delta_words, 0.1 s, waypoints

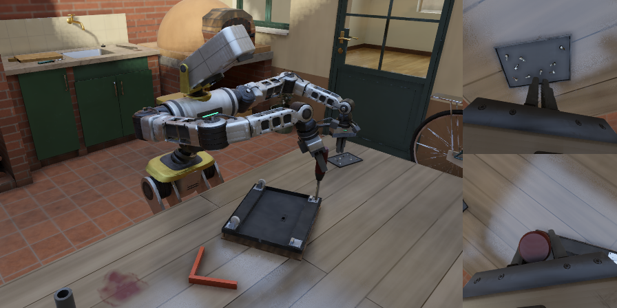R 308 560 1096, 43 90 4, 7 1 -100, 35. L 506 706 1536, 0 100 -1, -99 0 -15, 7. Base. Camera 748, 0 43 90, 100 -1 0

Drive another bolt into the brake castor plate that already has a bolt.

R left 1 up 10 away 4 tipright 1 close 11 L left 1 near 1 tipaway 0 open 1 B500500500
